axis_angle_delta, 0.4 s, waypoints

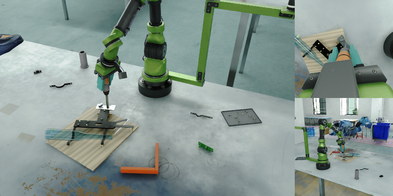R 269 -118 157, -7 -31 -95, -98 22 0, 35. Camera 1054 430 787, -73 -33 -60, -41 91 0

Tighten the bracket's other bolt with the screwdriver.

position: 0.0 0.0 0.2; rotation: 0.01 -0.02 1.00 2.7; gripper: 0.0
